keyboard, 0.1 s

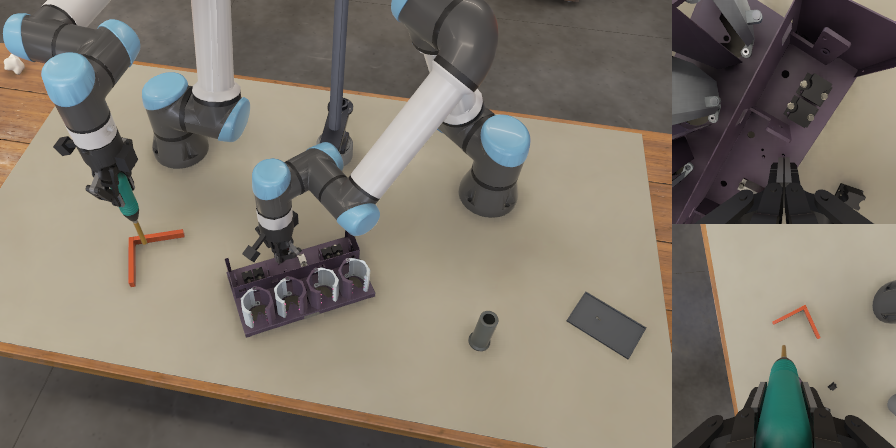R -409 916 746, 2 100 0, 27 -1 96, 36. L -126 1201 782, 0 100 -1, -77 0 64, 0. Camera 2011, 0 81 59, 100 0 0

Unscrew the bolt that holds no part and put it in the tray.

R> x9 L> q4
